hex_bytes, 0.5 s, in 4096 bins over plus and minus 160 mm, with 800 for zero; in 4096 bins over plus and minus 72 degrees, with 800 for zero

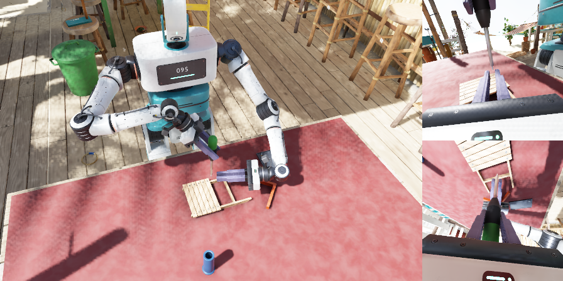R 30 932 836, 64 77 -10, 15 0 99, 35. L 51 1085 836, -99 14 2, 2 1 100, 14. Base. Camera 1186, 1 72 69, 100 -1 0

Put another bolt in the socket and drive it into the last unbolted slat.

C0773B6A888B7FF8A3FFF7867079C788966D793F7B800800800
